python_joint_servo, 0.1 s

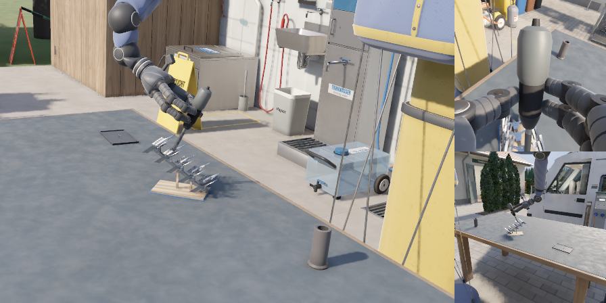R joints 76 61 -111 90 -55 53 85, 572 -331 237, -41 77 -49, 85 52 10, 25, tips 0 -23 176, 15 24 178, -15 24 177. Torso joints 942. Base. Camera 1359 998 657, -54 -78 -32, -84 54 8
arm.servo_j([1.322, 1.058, -1.930, 1.579, -0.967, 0.928, 1.477])
arm.gripper.move(0.025)
arm.move_thumb(0.000, -0.023, 0.176)
arm.move_index(0.015, 0.024, 0.178)
arm.move_middle(-0.015, 0.024, 0.177)
torso.move(0.942)
base.move(0.000, 0.000, 0.000)

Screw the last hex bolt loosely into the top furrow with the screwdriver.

arm.servo_j([1.324, 1.064, -1.924, 1.591, -0.969, 0.927, 1.484])
arm.gripper.move(0.010)
arm.move_thumb(0.000, -0.003, 0.169)
arm.move_index(0.015, 0.007, 0.172)
arm.move_middle(-0.015, 0.009, 0.172)
